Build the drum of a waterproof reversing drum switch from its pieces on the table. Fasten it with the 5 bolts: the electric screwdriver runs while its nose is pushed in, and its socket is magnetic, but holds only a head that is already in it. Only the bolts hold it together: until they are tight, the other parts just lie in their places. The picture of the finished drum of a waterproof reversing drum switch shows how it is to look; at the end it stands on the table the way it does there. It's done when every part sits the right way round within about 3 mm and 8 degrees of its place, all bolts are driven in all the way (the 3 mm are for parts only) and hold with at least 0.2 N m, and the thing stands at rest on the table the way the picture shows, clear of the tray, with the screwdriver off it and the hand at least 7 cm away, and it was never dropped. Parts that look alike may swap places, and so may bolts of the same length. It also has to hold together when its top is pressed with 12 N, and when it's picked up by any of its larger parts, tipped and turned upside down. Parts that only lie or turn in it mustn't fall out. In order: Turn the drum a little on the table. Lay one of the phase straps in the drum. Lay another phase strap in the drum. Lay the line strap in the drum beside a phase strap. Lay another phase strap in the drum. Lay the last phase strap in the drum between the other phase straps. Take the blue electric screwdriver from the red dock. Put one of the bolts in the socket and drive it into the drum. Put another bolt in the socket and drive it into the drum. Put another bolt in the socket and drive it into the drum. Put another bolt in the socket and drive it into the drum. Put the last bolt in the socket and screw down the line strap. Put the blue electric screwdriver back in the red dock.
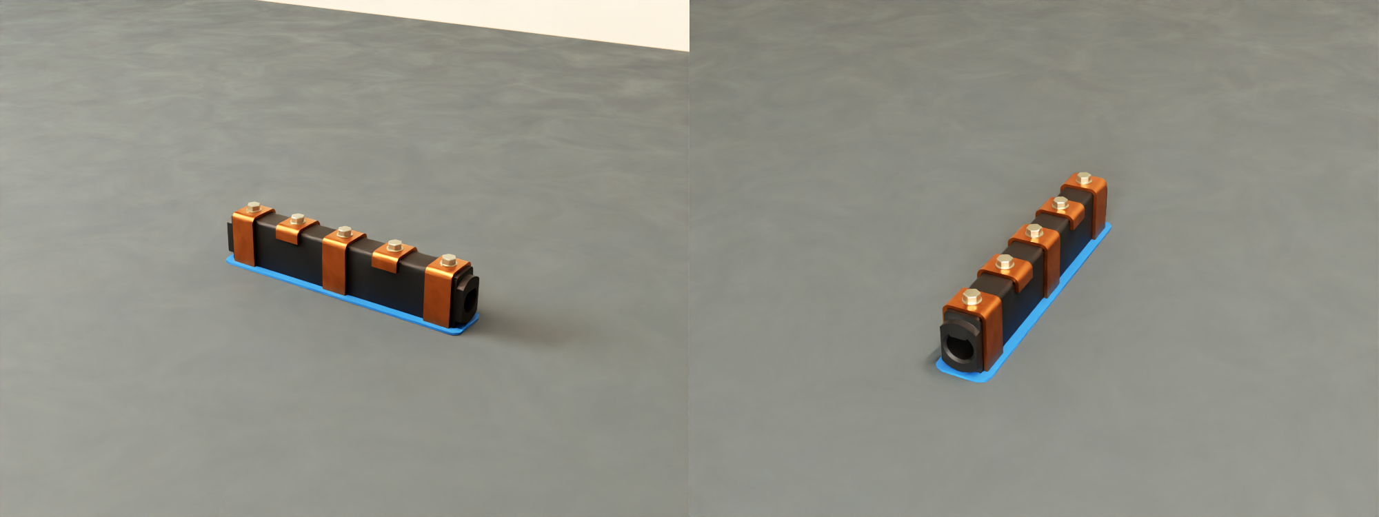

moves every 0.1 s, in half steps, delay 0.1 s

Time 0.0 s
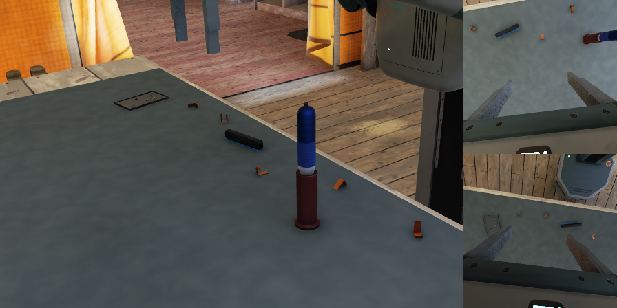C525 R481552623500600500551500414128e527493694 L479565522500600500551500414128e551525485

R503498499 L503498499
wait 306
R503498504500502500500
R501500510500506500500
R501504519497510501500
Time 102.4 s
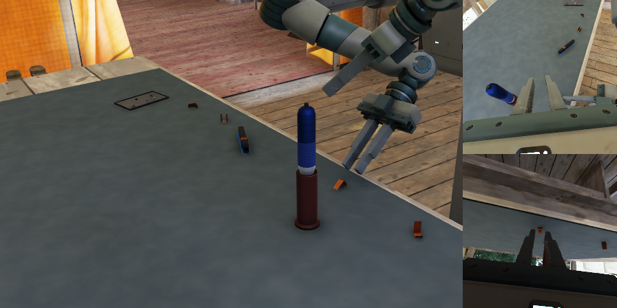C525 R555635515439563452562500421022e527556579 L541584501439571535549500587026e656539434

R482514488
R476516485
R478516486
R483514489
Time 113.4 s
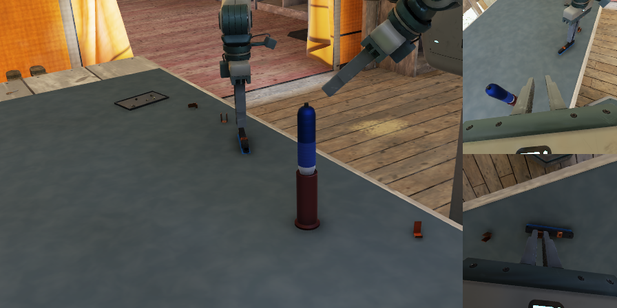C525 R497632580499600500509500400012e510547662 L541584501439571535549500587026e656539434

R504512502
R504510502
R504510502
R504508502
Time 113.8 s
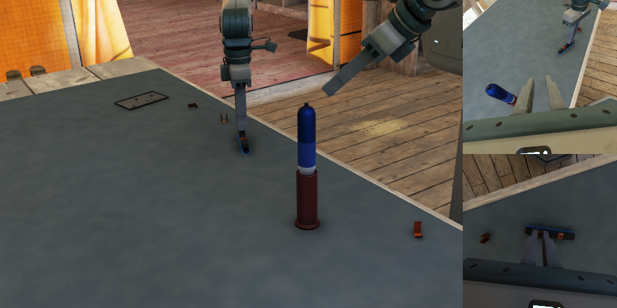C525 R497634580499600500509500400012e510548662 L541584501439571535549500587026e656539434

R504508502
R504508502
R502508501
R502506501
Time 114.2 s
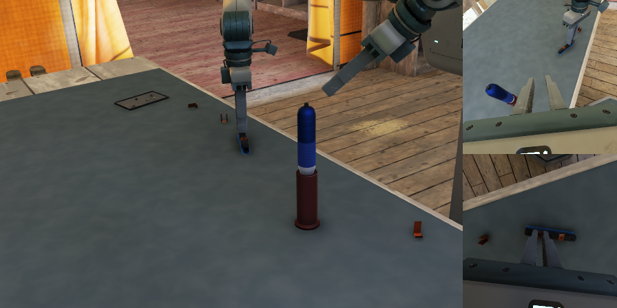C525 R497636580499600500509500400012e510549662 L541584501439571535549500587026e656539434

hold
hold
hold
hold
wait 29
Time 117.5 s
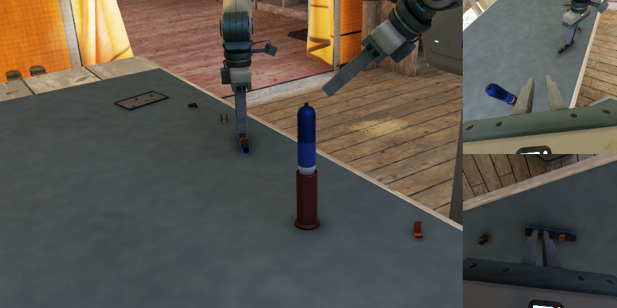C525 R497636580499600500509500400012e510549662 L541584501439571535549500587026e656539434

hold
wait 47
R502502501500500500509
hold
hold
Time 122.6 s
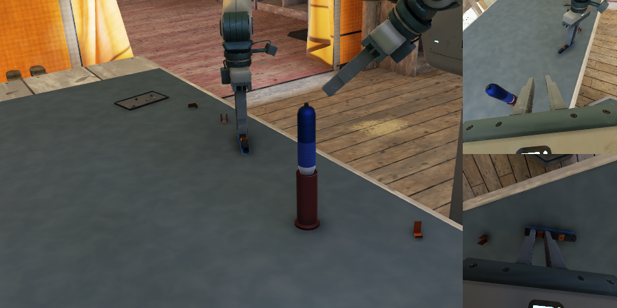C525 R498636580499600500509500400021e510549662 L541584501439571535549500587026e656539434

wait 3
R502500501
R502486501
R503472499
R503460499
R503460499
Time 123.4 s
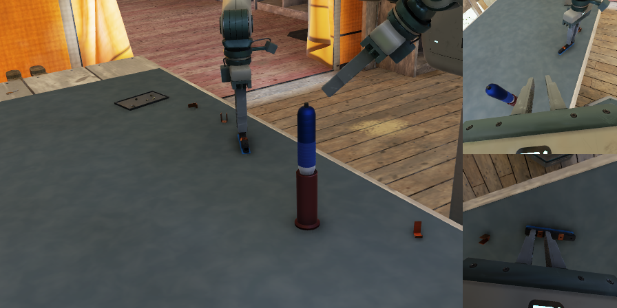C525 R498633580499600500509500400021e510547662 L541584501439571535549500587026e656539434

R503472499
hold
hold
hold
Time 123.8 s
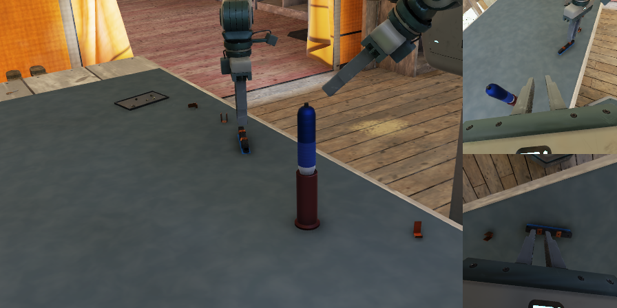C525 R498630580499600500509500400021e510546662 L541584501439571535549500587026e656539434

hold
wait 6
B500495500
B500484500
B500470500
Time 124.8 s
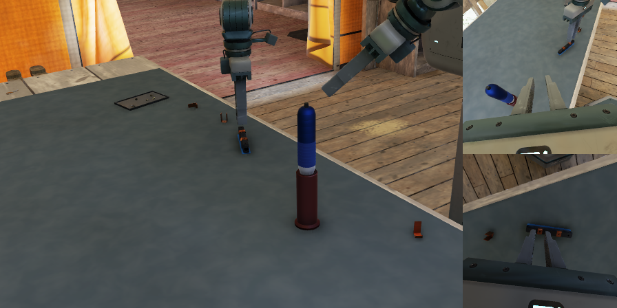C525 R497630580499600500509500400021e510546663 L541584502438571535549500587026e655539434

B500458500
B500448500
B500440500
B499436501
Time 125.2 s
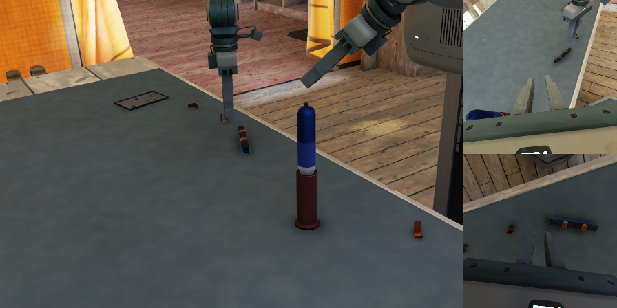C525 R488630597499600500509500400021e502546677 L531584518439571535549500587026e647539448

B499436501
B500438500
B500443500
B500451500
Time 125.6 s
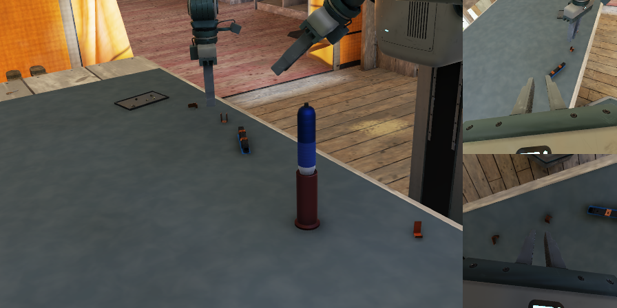C525 R474630620499600500510500400021e488546699 L518584541439571535549500587026e634539471

B500461500
B500474500
B499488500
hold
